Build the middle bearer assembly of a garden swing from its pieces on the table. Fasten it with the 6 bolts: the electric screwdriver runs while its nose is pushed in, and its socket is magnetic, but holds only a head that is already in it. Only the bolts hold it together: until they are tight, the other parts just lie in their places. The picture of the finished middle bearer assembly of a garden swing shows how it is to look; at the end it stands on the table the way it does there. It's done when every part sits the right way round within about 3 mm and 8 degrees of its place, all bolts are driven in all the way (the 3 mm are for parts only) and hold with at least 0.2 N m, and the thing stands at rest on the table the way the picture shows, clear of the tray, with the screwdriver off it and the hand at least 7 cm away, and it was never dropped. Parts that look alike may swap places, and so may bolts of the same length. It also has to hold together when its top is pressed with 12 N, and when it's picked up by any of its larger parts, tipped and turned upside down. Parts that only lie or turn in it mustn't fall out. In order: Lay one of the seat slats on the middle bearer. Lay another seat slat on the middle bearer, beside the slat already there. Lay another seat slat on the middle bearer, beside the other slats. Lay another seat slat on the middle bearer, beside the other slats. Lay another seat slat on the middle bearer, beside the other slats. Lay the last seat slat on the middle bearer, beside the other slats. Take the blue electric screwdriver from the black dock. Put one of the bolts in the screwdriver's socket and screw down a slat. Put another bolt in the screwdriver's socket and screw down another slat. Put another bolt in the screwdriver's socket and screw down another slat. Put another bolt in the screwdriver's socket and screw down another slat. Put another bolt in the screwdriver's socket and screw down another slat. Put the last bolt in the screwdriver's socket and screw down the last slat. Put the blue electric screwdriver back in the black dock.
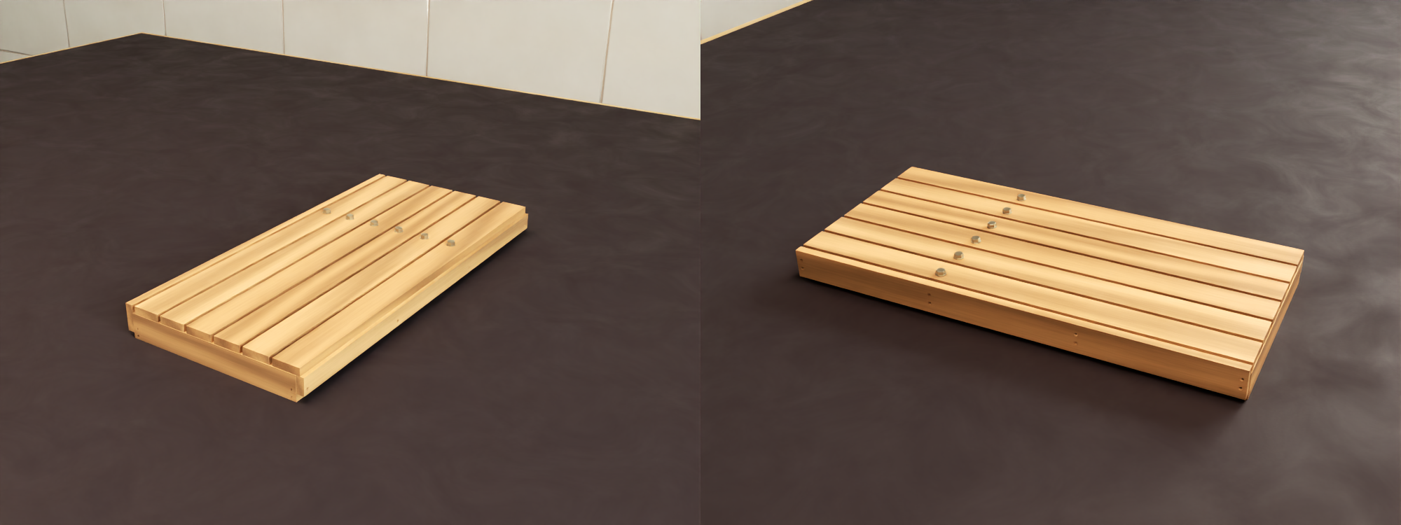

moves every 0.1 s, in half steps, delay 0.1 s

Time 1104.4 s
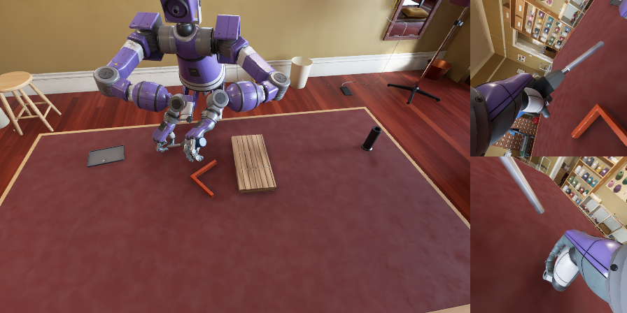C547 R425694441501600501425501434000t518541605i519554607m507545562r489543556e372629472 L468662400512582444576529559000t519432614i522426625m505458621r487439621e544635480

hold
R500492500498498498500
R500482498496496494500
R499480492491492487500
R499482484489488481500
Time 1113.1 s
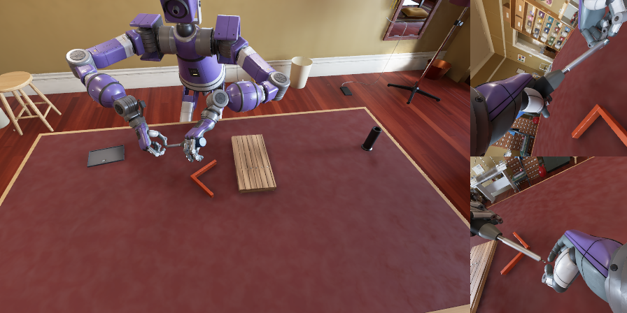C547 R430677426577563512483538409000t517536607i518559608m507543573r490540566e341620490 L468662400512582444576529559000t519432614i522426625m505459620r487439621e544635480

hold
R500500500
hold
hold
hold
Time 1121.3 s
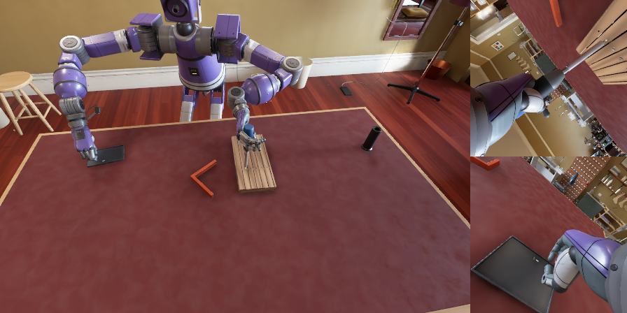C547 R352691425499600500535500406002t517534606i518560608m507543574r490540566e325616515 L525649407581511442559483579000t519432614i522426625m505458621r487439621e560627497

hold
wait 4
L500502500
L500506502500500502500
L500508502
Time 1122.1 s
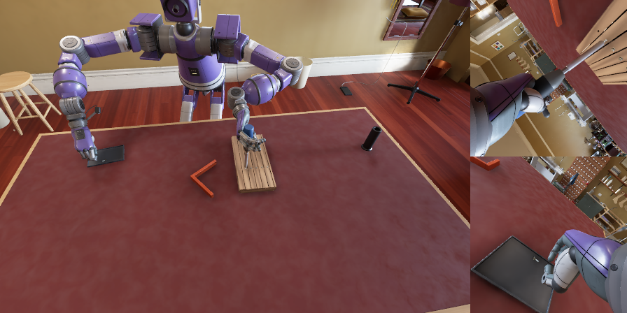C547 R352691425499600500535500406002t517534606i518560608m507543574r490540566e325616515 L525649407581511442559483579000t519432614i522426625m505458621r487439621e560627497

L500508500e500496498
Re500492498 L500508500
L498508502
L500510502
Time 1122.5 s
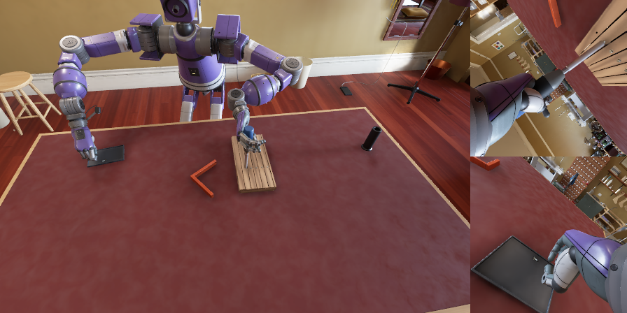C547 R352691426499600500535500406002t517534606i518560608m507543574r490540566e325615514 L525650407580511442559484579000t519432614i522426625m505458621r487439621e560627497

L500512500
hold
L500512498
L500514498
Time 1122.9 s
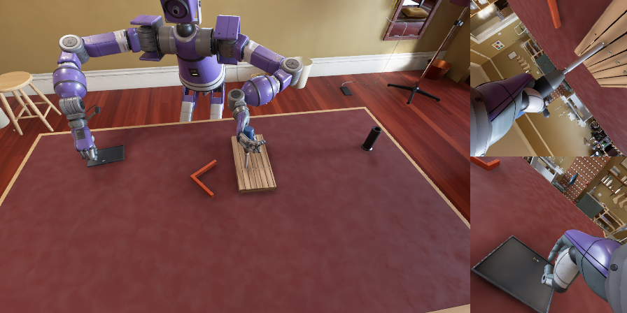C547 R352691426499600500535500406002t517534606i518560608m507543574r490540566e325615514 L525651407580512442559484579000t519432614i522426625m505458621r487439621e560628497

hold
L500512502
hold
hold
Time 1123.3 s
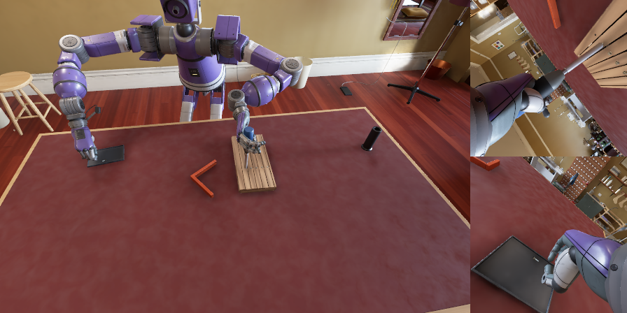C547 R352691426499600500535500406002t517534606i518560608m507543574r490540566e325615514 L525652407580512442559484579000t519432614i522426625m505458621r487439621e560628497

hold
hold
hold
Lm500506496
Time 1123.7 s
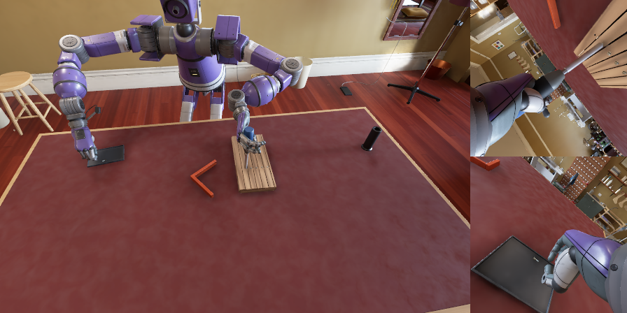C547 R352691426499600500535500406002t517534606i518560608m507543574r490540566e325615514 L525652407580512442559484579000t519432614i522426625m505458621r487439621e560628497

hold
Lm500506497
Lm500505498
hold
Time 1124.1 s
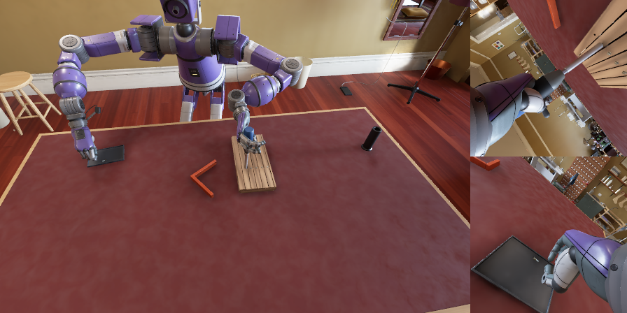C547 R352691426499600500535500406002t517534606i518560608m507543574r490540566e325615514 L525652407580512442559484579000t519432614i522426625m505459620r487439621e560628497

hold
hold
hold
hold
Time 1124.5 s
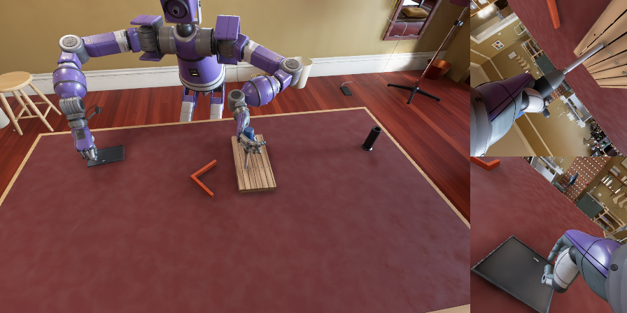C547 R352691426499600500535500406002t517534606i518560608m507543574r490540566e325615514 L525652407580512442559484579000t519432614i522426625m505458621r487439621e560628497

L498510500
hold
L500512502
hold
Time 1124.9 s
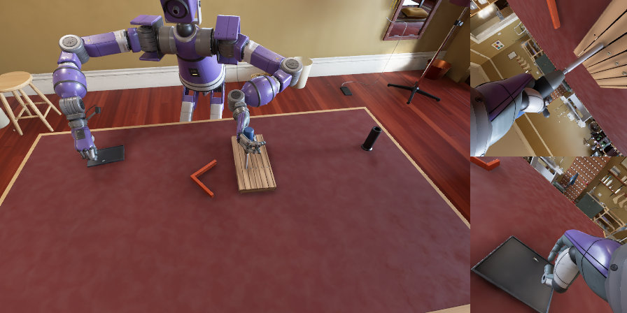C547 R352691426499600500535500406002t517534606i518560608m507543574r490540566e325615514 L525652407580512442559484579000t519432614i522426625m505458621r487439621e560628497

hold
hold
L500508500
hold
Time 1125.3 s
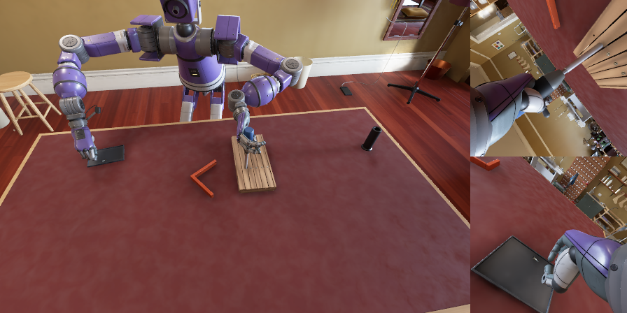C547 R352691426499600500535500406002t517534606i518560608m507543574r490540566e325615514 L525652407580512442559484579000t519432614i522426625m505458621r487439621e560628497

hold
hold
L498510500
hold
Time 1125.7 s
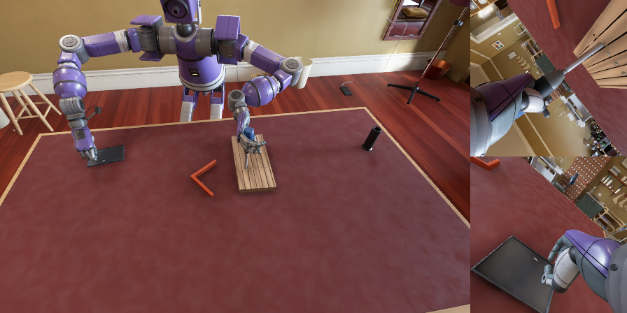C547 R352691426499600500535500406002t517534606i518560608m507543574r490540566e325615514 L525652407580512442559484579000t519432614i522426625m505458621r487439621e560628497

hold
hold
hold
L500510500
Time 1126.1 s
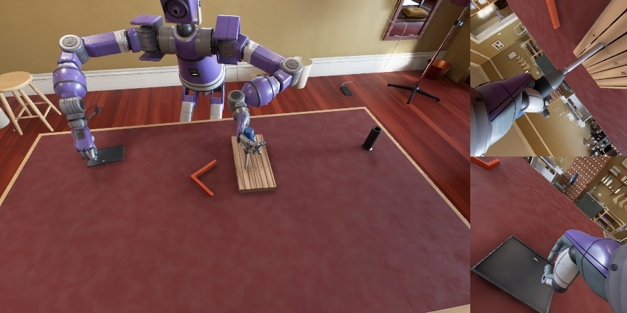C547 R352691426499600500535500406002t517534606i518560608m507543574r490540566e325615514 L525652407580512442559484579000t519432614i522426625m505458621r487439621e560628497

hold
hold
L498510500
hold
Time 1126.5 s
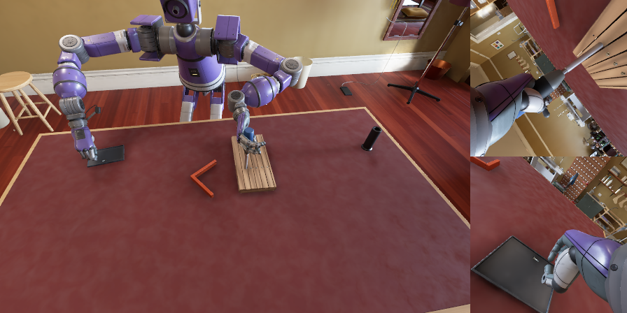C547 R352691426499600500535500406002t517534606i518560608m507543574r490540566e325615514 L525652407581512442559484579000t519432614i522426625m505458621r487439621e559628497

hold
Li499510499
hold
hold
Li499511498m500506496
hold
Lm500506497
Lm500505498
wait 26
Li500510499
hold
Lt504479485
Li500511498
hold
Lt504478484
Li499509499
hold
hold
Li500510498
hold
Lt504478483
hold
hold
Lt503479484
L500504502
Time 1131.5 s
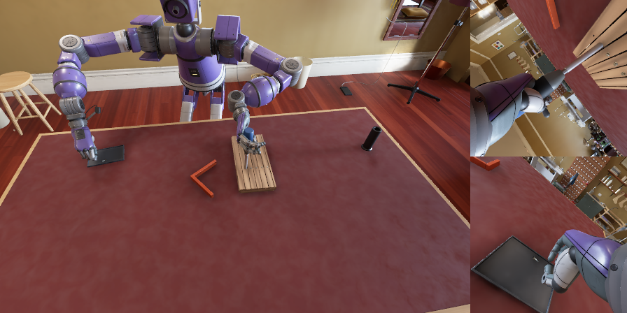C547 R352691426499600500535500406002t517534606i518560608m507543574r490540566e325615514 L525653407580512442559484579000t519432614i522426625m505458621r487439621e560628497

L500498502500500500500
L504498506496500504500
L509500511492500507500
L513502519485500511500
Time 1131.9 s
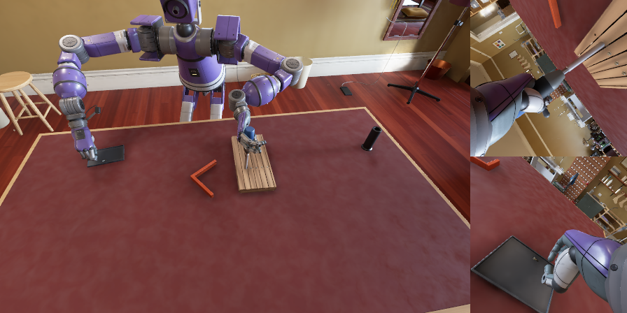C547 R352691425499600500535500406002t517534606i518560608m507543574r490540566e325615514 L526652408580513442560487579000t519432614i522426625m505458621r487439621e560628498

L518504527479500516500
L522506530479500516500
L522508530479500516500
L522512530477500518500
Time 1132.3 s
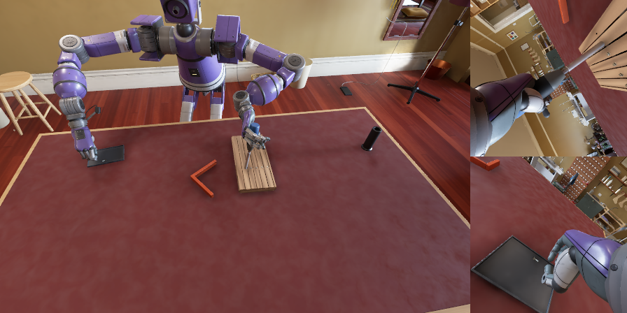C547 R352691425499600500535500406002t517534606i518560608m507543574r490540566e325615514 L530653413579512440560504580000t519432614i522426625m505458621r487439621e564627505

L520512529477500518500
L516512523483500515500
L511508517487500511500
L507504510492500507500
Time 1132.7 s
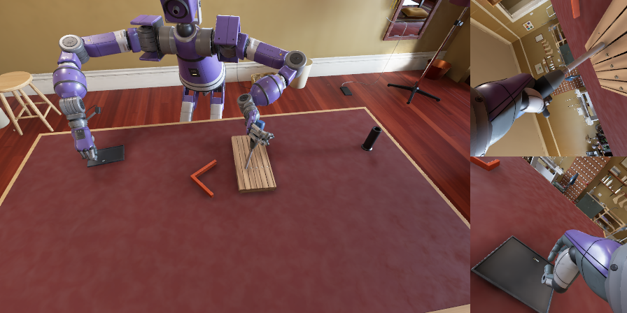C547 R352691426499600500535500406002t517534606i518560608m507543574r490540566e325615514 L534655419577512438559523577000t519432614i522426625m505458621r487439621e566626511

hold
hold
hold
hold
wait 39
